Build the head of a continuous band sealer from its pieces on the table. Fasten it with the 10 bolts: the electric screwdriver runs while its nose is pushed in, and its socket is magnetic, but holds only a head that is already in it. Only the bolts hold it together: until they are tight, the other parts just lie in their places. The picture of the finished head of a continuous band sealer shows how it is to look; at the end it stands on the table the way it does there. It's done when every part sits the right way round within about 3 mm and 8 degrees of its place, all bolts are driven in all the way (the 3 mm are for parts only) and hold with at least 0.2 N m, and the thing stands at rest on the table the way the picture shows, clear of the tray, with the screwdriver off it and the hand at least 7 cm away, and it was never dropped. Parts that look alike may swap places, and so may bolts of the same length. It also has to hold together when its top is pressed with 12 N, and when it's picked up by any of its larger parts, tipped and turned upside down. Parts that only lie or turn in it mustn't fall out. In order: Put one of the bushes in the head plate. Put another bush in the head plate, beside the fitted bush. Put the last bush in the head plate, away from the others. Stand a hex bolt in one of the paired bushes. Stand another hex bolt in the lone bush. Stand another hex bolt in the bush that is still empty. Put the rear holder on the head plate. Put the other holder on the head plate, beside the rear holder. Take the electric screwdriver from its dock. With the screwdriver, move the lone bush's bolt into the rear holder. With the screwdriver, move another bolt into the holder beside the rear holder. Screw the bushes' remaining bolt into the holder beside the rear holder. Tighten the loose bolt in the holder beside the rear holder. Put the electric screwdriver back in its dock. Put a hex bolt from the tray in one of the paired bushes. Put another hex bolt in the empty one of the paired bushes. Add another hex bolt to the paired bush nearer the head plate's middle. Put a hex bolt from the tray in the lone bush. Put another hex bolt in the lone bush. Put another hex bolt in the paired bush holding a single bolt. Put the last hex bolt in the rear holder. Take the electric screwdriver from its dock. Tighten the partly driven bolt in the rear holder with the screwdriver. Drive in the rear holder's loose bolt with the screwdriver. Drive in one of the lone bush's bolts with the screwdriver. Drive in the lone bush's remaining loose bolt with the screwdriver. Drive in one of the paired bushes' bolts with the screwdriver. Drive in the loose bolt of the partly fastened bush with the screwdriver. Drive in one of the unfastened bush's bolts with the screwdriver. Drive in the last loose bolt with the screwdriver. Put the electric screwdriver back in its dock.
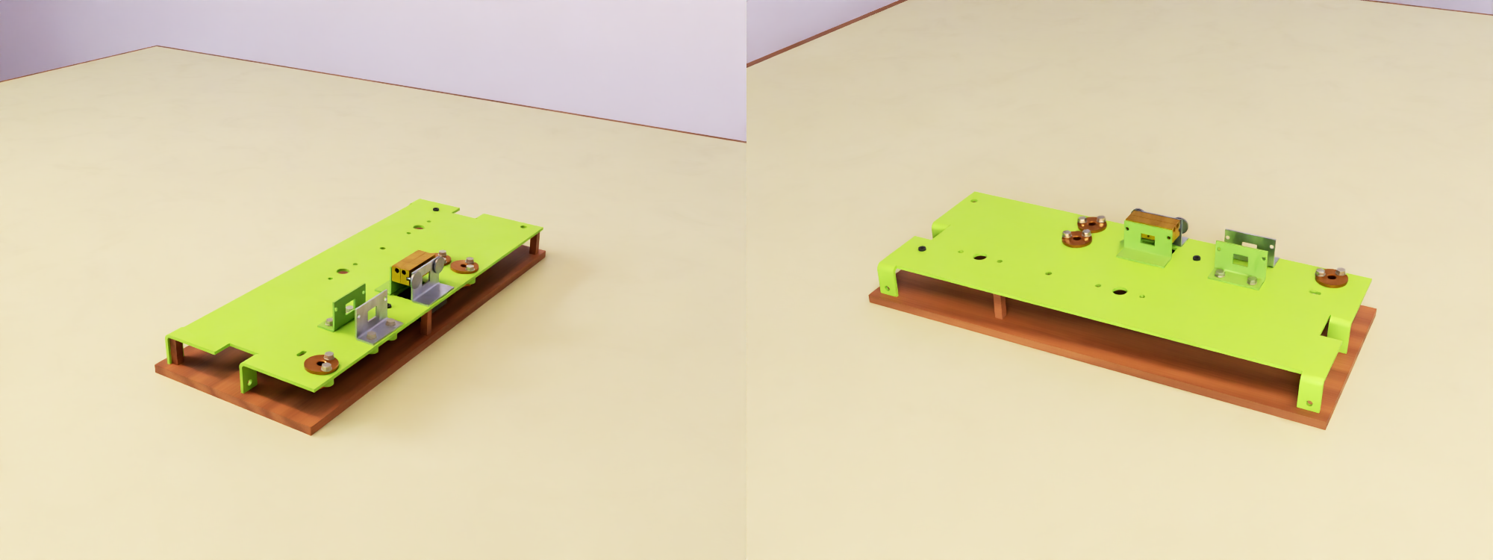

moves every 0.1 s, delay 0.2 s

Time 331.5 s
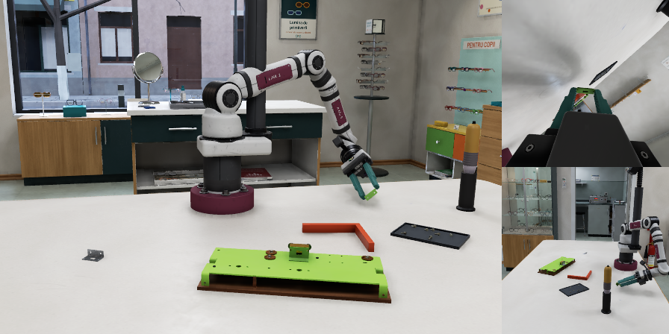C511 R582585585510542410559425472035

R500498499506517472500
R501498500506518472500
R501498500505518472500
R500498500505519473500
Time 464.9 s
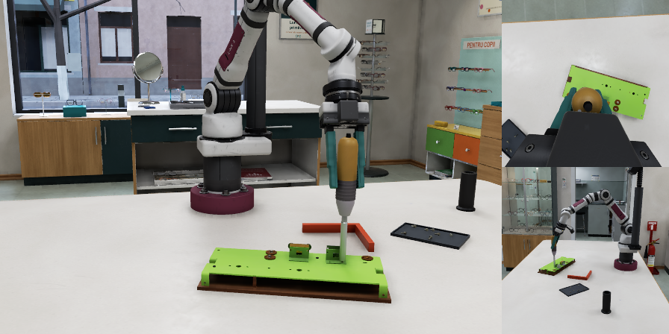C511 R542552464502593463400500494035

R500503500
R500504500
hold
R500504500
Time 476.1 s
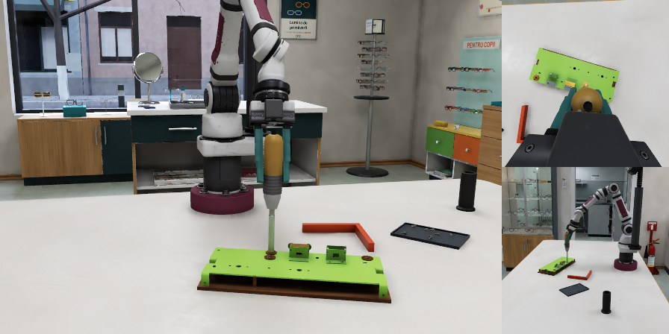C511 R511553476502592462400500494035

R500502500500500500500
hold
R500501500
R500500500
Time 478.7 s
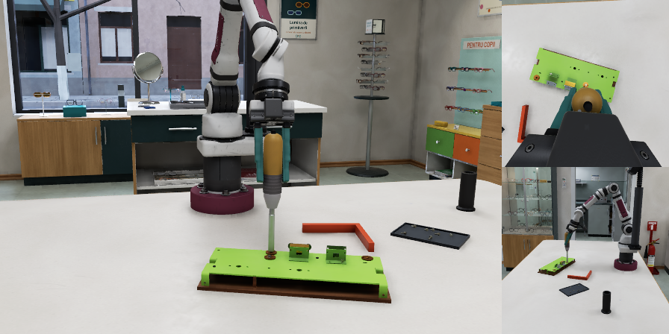C511 R511552476502592462400500494035

R501489500
R505483499499500499500
R510477498497500499500
R521472498496500498500
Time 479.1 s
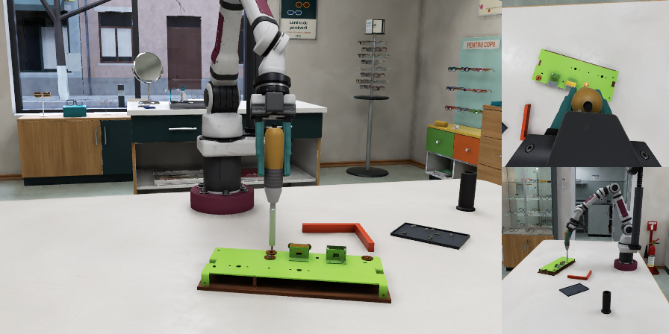C511 R511549476502593462400500494035

R534471498496499498500
R544482497
R548498497501500499500
R541512497503500500500
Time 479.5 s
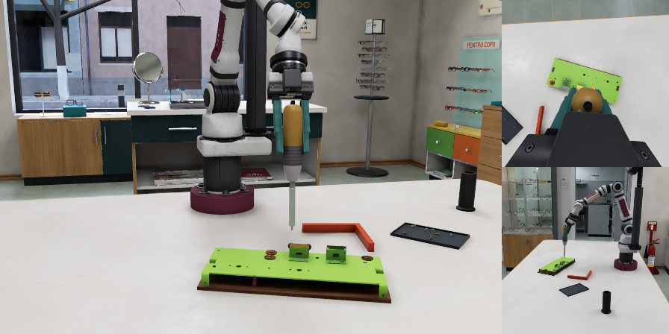C511 R522538475504591458400501494035

R529518498503500501500
R516518499502500501500
R508516500
R504512500501500500500
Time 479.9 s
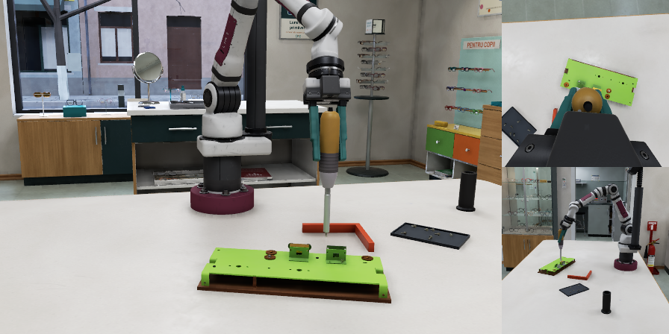C511 R537543474502592461400500495035

R502509500
R501506499
R500505499
R500503500
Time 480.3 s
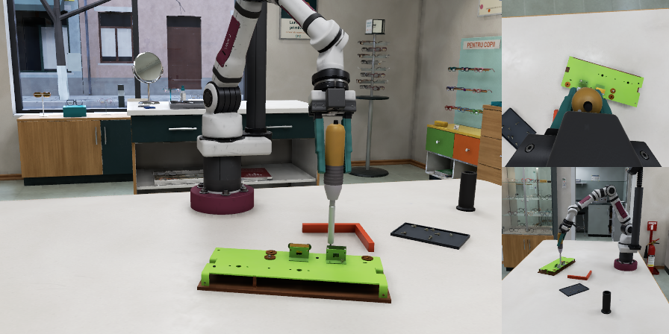C511 R538548474502593462400500495035

R500502500
R500501500
R500501500
hold
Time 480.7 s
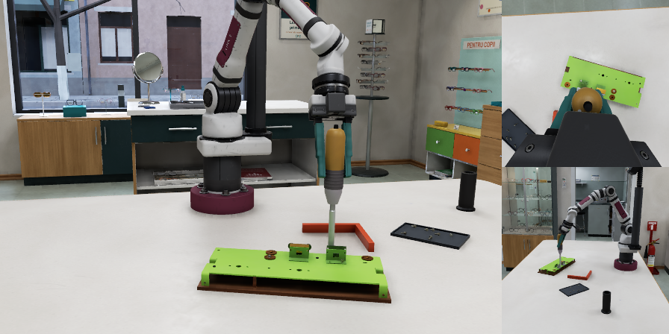C511 R538550474502593462400500495035

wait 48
R499499500
R498500500
hold
hold
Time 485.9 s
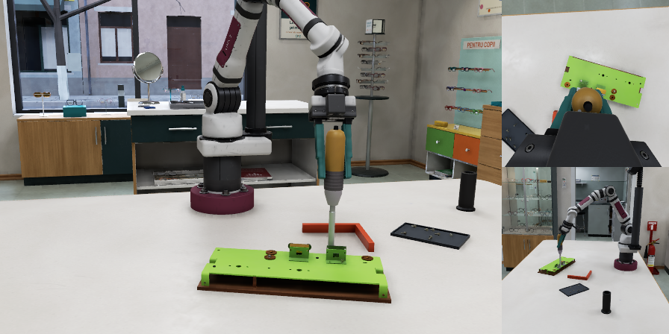C511 R538550474502593462400500495035

R500500500
hold
R501501500
hold
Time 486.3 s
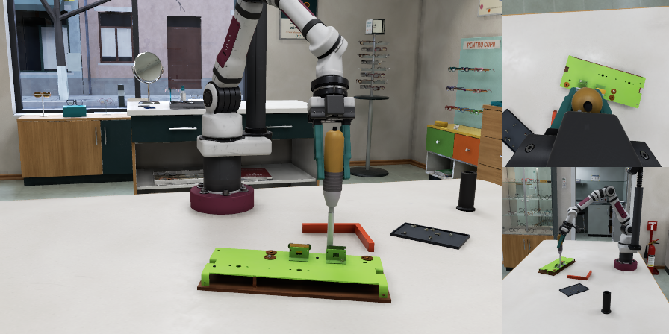C511 R538550474502593462400500495035

R500500500
hold
R500500500
hold
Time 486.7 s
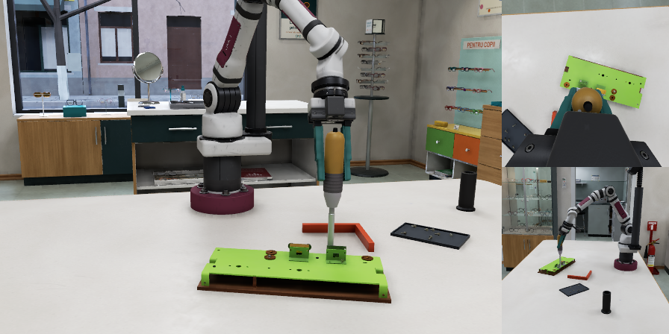C511 R538551474502593462400500495035

R500499500
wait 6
R500501500
R500502499
R499501499
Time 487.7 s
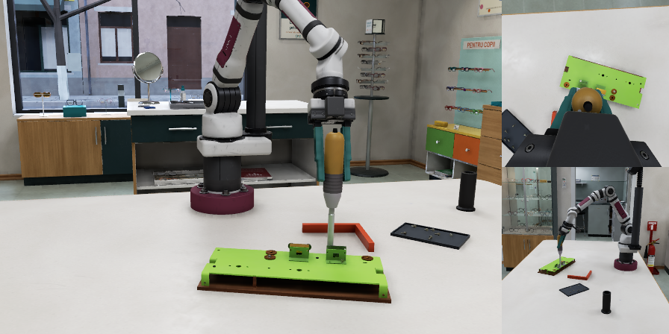C511 R538551474502593462400500495035

R499500500
R499500501
R499501500500500501500
R500501500
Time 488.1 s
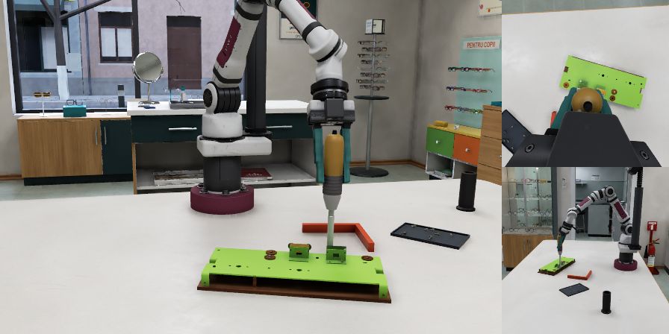C511 R538552473502593462400500495035

R500501499
hold
R500501500
hold
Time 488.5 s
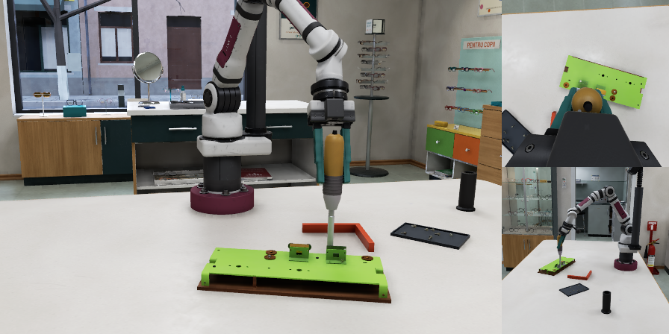C511 R538552473502593463400500495035

hold
R499501500
R498501500
hold
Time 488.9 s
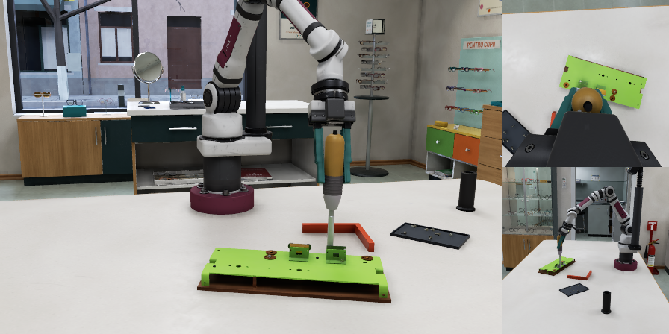C511 R538552473502593462400500495035

hold
hold
R499501499
R500501499
hold
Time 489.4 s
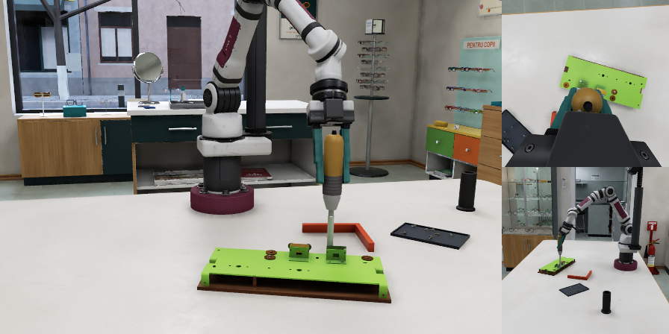C511 R538552473503593462400501495035

R500502500
R499503500
R499504500
R499504500
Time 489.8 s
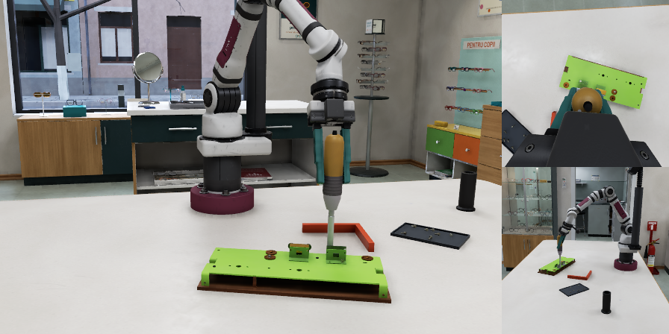C511 R538552473502593463400500495035

hold
R499503500
R500503500
hold
